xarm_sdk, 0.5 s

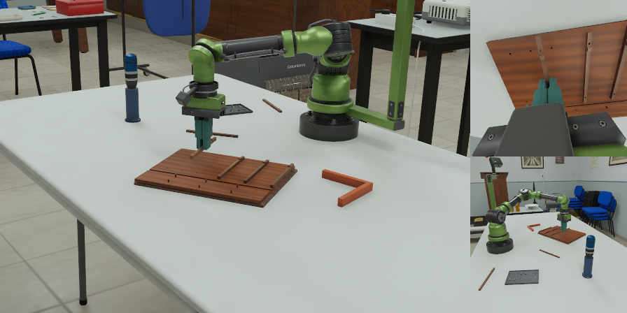R 466 54 66, 0 0 -100, -57 82 0, 6. Camera 1341 1396 598, -55 -76 -33, -81 58 2
arm.set_servo_cartesian([465.8, 54.0, 66.4, 179.9, 0.3, -145.1])
arm.set_gripper_position(51)

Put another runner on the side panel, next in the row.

arm.set_servo_cartesian([463.2, 74.5, 62.3, 179.6, 0.6, -147.7])
arm.set_gripper_position(0)
